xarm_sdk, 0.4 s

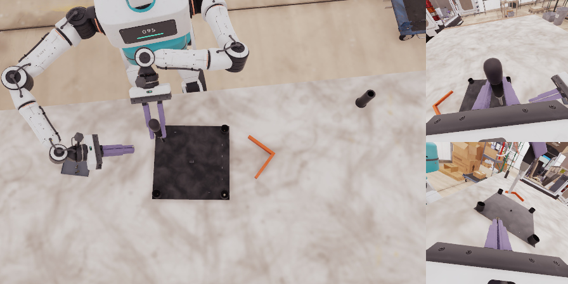R 518 -172 94, 1 90 -44, 96 11 25, 3. L 541 -38 275, 81 -7 -58, -9 -100 -1, 29. Base. Camera 903 79 1375, -26 5 -96, 22 98 -1
right.set_servo_cartesian([517.9, -172.2, 93.7, 150.4, -59.6, 122.4])
right.set_gripper_position(17)
left.set_servo_cartesian([540.5, -37.7, 274.8, -179.1, -54.8, -6.1])
left.set_gripper_position(194)
base.move(0.0, 0.0, 0.0)

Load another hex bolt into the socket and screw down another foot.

right.set_servo_cartesian([521.6, -84.0, 100.5, 171.2, -79.9, 94.4])
right.set_gripper_position(0)
left.set_servo_cartesian([540.1, -37.7, 275.6, -179.1, -54.9, -6.1])
left.set_gripper_position(0)
base.move(0.2, 0.0, 0.0)
